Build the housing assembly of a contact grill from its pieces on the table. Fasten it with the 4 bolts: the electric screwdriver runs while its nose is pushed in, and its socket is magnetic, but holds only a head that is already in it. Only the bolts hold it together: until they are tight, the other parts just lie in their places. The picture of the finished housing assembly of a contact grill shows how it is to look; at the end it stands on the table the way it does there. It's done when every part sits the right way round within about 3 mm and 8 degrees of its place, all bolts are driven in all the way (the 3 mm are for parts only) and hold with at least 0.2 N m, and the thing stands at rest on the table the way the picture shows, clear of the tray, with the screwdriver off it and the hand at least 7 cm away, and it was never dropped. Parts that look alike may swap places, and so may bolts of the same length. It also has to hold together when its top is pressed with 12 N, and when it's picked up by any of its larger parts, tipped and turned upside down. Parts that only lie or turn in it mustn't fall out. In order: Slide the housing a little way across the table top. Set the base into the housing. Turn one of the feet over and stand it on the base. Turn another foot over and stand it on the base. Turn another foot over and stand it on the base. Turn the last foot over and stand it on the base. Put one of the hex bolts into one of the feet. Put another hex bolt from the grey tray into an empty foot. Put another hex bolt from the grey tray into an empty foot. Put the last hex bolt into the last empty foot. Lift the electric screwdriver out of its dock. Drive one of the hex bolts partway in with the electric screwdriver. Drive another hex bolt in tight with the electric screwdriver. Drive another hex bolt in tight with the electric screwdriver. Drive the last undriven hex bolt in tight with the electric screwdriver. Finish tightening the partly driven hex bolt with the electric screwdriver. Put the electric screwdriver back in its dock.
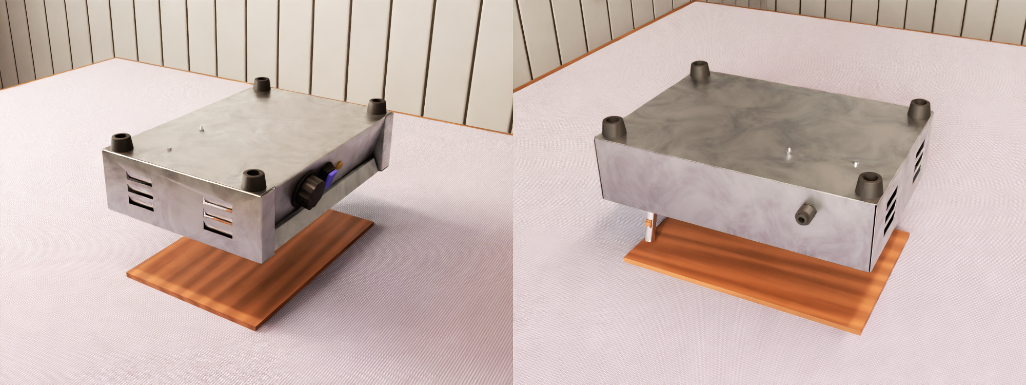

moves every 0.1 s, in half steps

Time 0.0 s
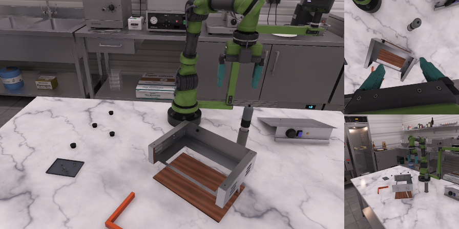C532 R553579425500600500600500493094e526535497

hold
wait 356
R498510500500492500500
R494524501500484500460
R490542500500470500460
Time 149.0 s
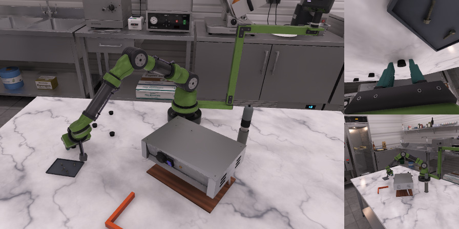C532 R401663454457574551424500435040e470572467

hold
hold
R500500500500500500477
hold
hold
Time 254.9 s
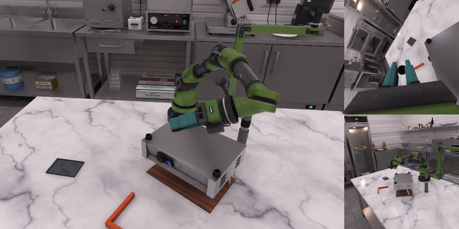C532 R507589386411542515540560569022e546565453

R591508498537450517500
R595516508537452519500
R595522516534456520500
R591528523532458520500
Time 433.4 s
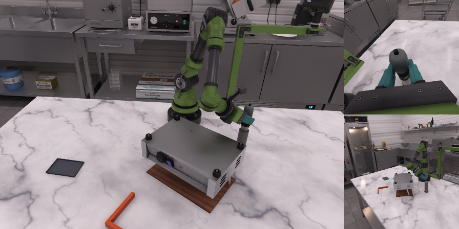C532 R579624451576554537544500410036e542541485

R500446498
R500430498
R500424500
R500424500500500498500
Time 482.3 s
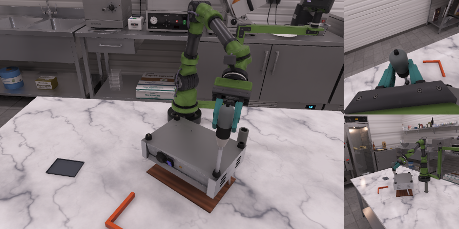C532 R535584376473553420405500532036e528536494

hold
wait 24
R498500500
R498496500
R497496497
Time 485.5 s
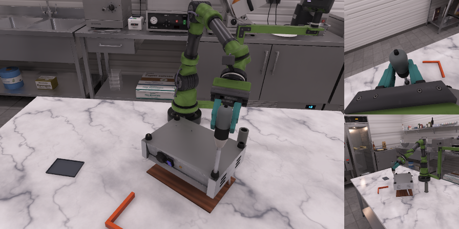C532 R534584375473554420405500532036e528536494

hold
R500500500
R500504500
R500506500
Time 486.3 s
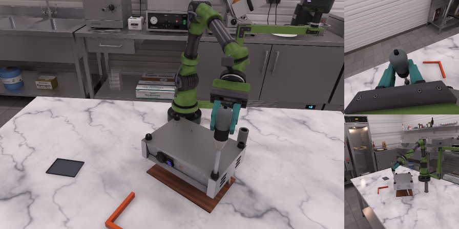C532 R534585375473552419405501532036e528536494

R500514500
hold
hold
hold
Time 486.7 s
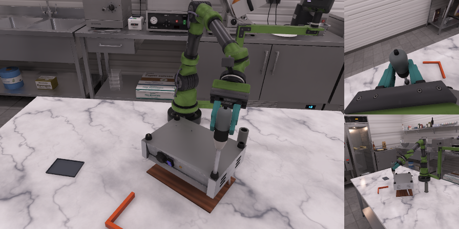C532 R534585375473553419405500532036e528536493

R501512502
hold
hold
hold
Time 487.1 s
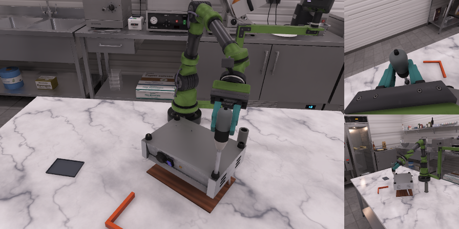C532 R534586375473553419405501532036e528536494

R496510499
hold
hold
hold
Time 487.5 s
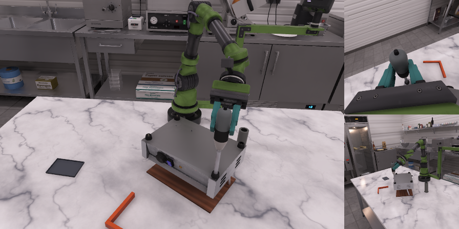C532 R534586375473553420405501532036e528536493

hold
R500512498
hold
R500510500
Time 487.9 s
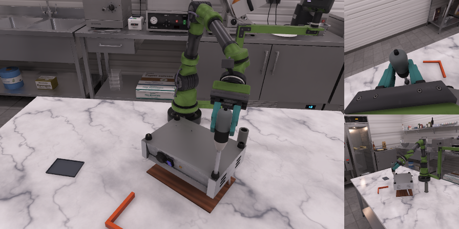C532 R534586374473553420405500532036e529536493

hold
hold
R500510500
hold
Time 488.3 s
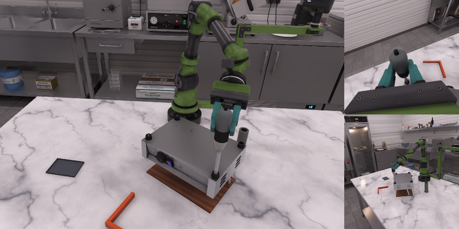C532 R534586375473553420405500532036e529536493

hold
hold
hold
hold
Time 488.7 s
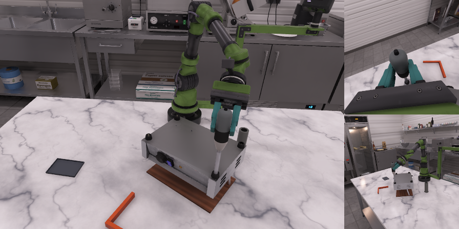C532 R534586375473553420405500532036e529536493

hold
hold
hold
hold
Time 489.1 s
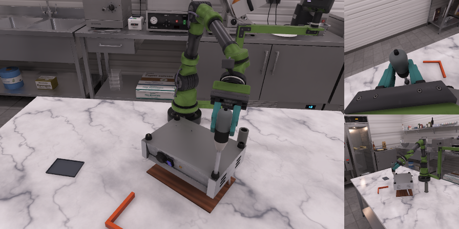C532 R534586374473553420405500532036e529536493

hold
hold
hold
hold
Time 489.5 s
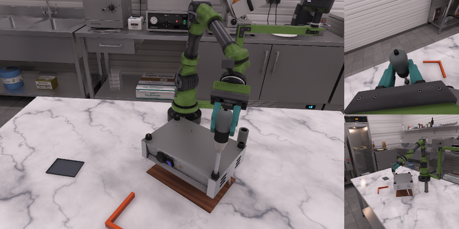C532 R534586374473553420405500532036e529536493

hold
hold
hold
hold
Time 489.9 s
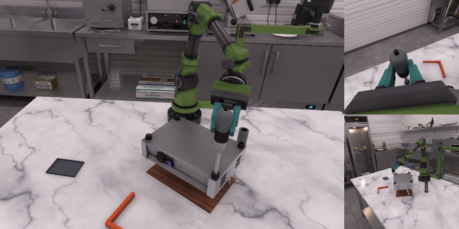C532 R534586374473553420405500532036e529536493

hold
hold
hold
hold
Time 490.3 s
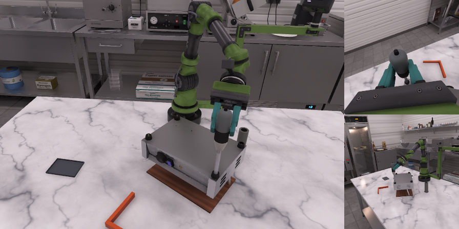C532 R534586374473553420405500532036e529536493

hold
hold
hold
hold
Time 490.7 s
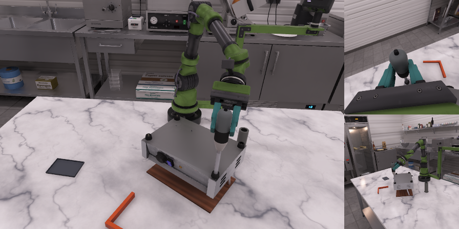C532 R534586374473553420405500532036e529536493

hold
R500508502
R500510502
R500512502
R500514500
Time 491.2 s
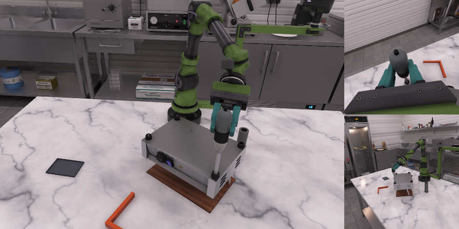C532 R534587375473553419405501532036e529536493

hold
hold
hold
hold
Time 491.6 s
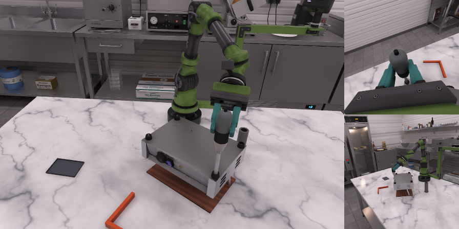C532 R534587375473553420405500532036e529536493

R500512500
hold
hold
R498512501
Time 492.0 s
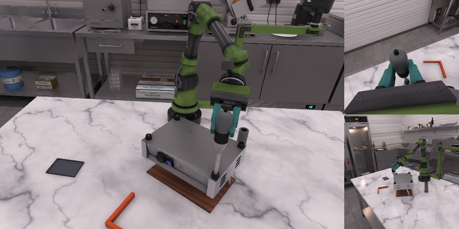C532 R534587375473553419405500532036e529536493

hold
hold
hold
hold
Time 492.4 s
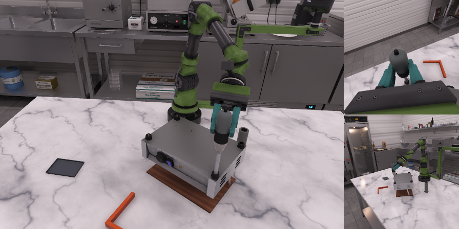C532 R534587375473553419405500532036e529536493

hold
hold
hold
hold
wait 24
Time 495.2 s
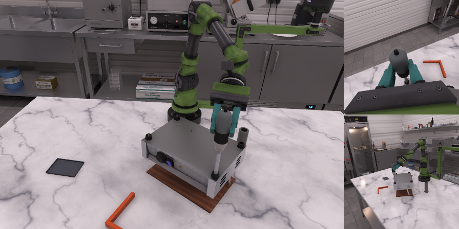C532 R534587375473553419405500532036e529536493

hold
hold
hold
hold
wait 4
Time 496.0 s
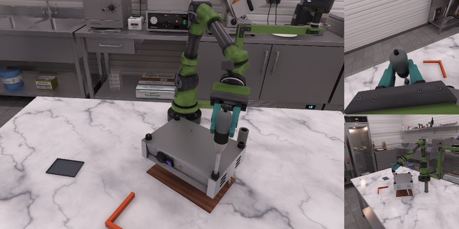C532 R534587375473553419405500532036e529536493

hold
hold
hold
hold
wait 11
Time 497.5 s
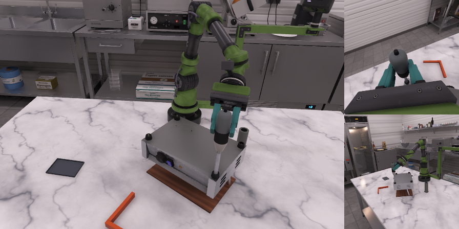C532 R534587375473553419405500532036e529536493

hold
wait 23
R500504502
R500484502
R492464506502502500500
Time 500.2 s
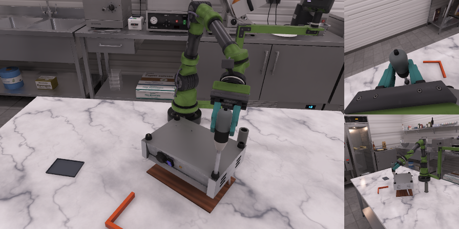C532 R534586375473553420405501532036e529536493

R476444515502508500500
R450452529504518499500
R427480543504526499500
R407500554502532499500
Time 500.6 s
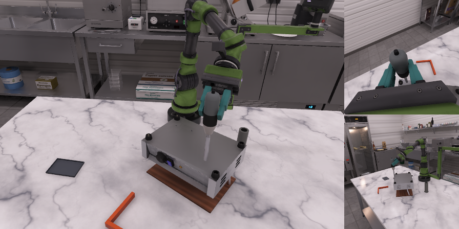C532 R524578381464555425410500544036e525535499

R406504562502536499500
R411502566502536500500
R416500571502536500500
R420500578500538500500
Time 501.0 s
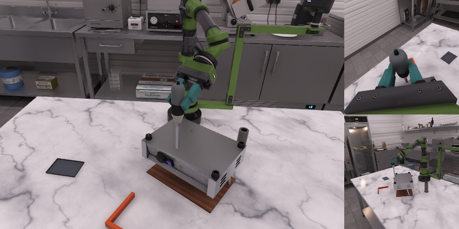C532 R504578396445557438425500566036e520534507

R422500580500538502500
R426500581497538503500
R432500583497536505500
R444504571497530505500
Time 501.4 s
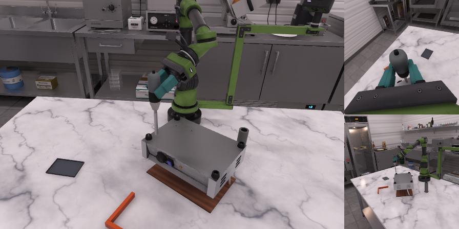C532 R487579414429554455446500584036e517534515

R462512547497522503500
R480516526500512502500
R493510511
hold
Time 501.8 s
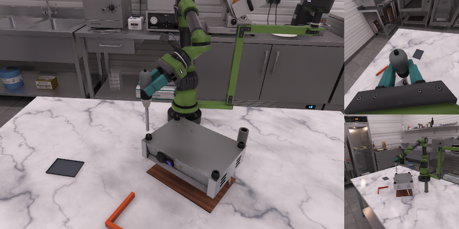C532 R482581421424553462456500590036e516535518

hold
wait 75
R500500498
R501502494
R503504488
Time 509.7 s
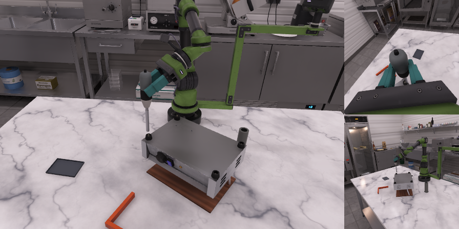C532 R482582420424553462456500590036e516535517

R503504486
R502504490
R501504494
R500504498
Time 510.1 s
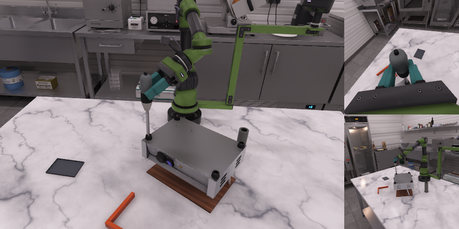C532 R482583418424553462455500590036e517534515

R500502500
R500502500
R501506502
R501508502
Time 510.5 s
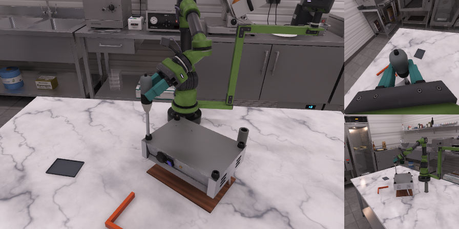C532 R482584418424553462455500589036e517534515

R501512502
R501512502
hold
hold
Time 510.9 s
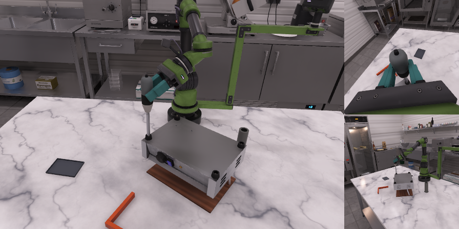C532 R483584418424552462455500589036e517534515

hold
R502506500
hold
hold
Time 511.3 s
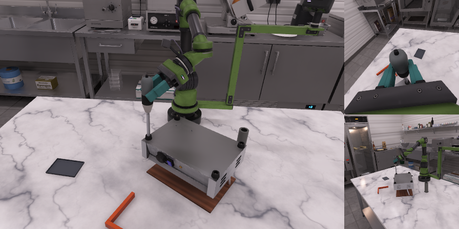C532 R483585418424552462455500589036e517534515

R500504500
R498502500
R498500500
hold
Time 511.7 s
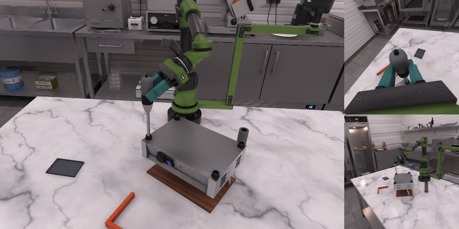C532 R483584418424553462455500589036e517534514

hold
hold
hold
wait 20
R500500500
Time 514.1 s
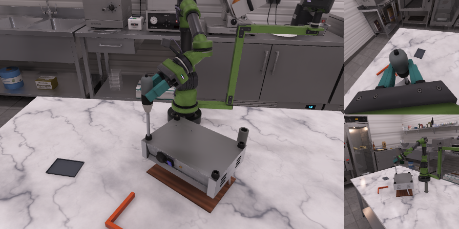C532 R483584418424553462455500590036e517534514

R498498500
R498496500
R497494497
R495494495
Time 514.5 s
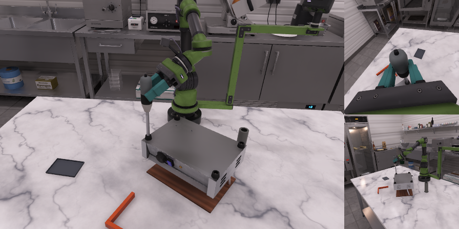C532 R482584417424553462456500590036e517534514

R495496495
R495498497
hold
R500502500
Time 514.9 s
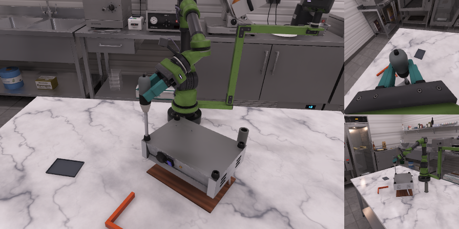C532 R481584417424553462456500590036e518534514

R500504500
R500504500
R500506500
R501508502
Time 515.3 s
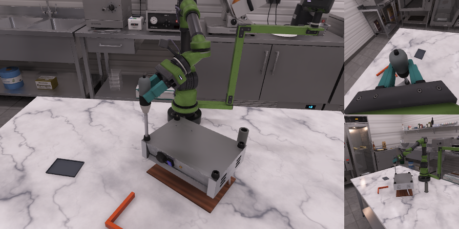C532 R481584417424553462455500589036e518534513

R501510502
R501512502
hold
R500510500
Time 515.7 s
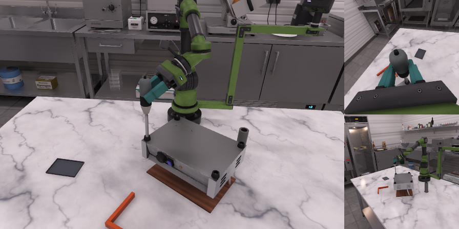C532 R482585417424552461455501589036e518534514

hold
hold
R500510502
R499510504
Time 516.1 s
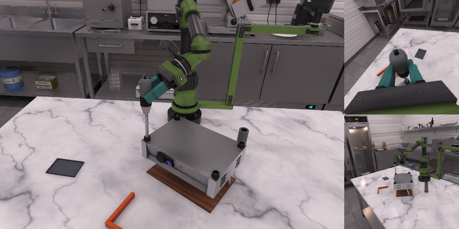C532 R482585417424552461455501589036e518534513

R499510504
R499512504
hold
R495512503
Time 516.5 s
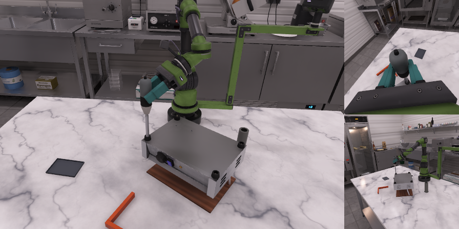C532 R482586417424553462455500589036e518534514

hold
R498510500
hold
R500508500
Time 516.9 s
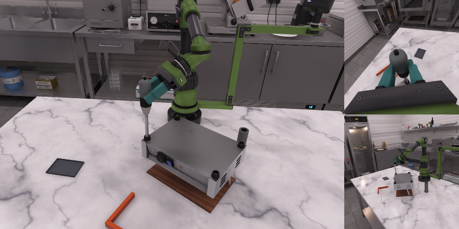C532 R482586417424553462455500589036e518534513

hold
R500508500
hold
R500508502
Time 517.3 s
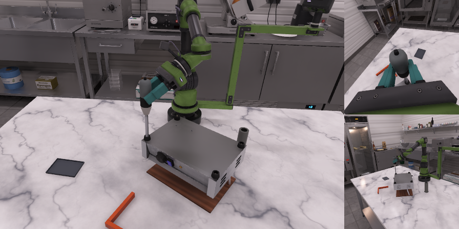C532 R482586417424552462455500589036e518534513

hold
hold
hold
hold
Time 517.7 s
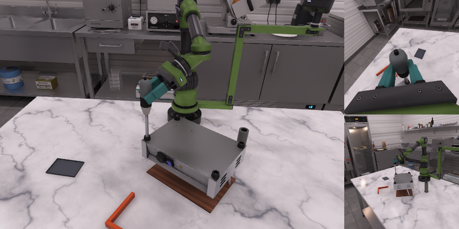C532 R482586417424552462455500589036e518534513

hold
hold
hold
hold
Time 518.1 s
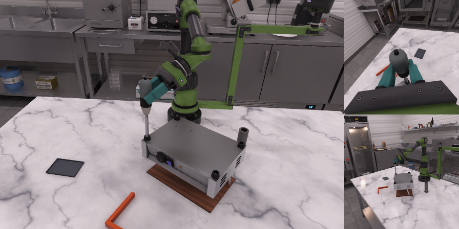C532 R482586417424552462455500589036e518534513

hold
hold
hold
hold
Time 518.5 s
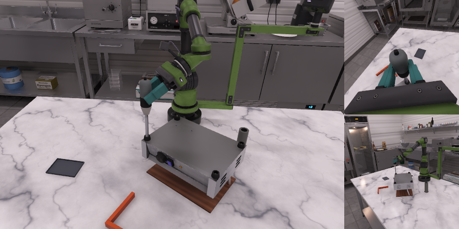C532 R482586417424552462455500589036e518534513

hold
hold
hold
hold
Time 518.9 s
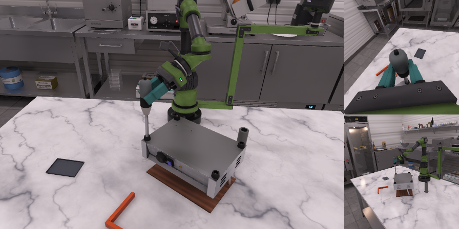C532 R482586417424552462455500589036e518534513

hold
hold
hold
hold
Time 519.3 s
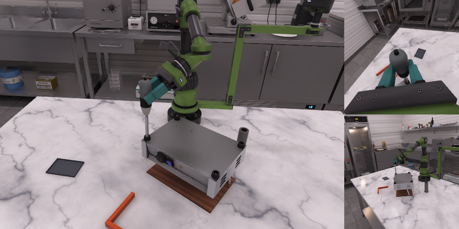C532 R482586417424552462455500589036e518534513

hold
hold
R500508502
R500510502
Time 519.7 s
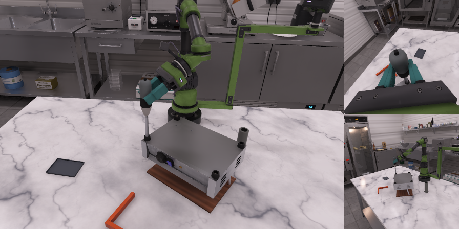C532 R482586417424552462455500589036e518534513

R500510502
R500510502
R500510502
hold
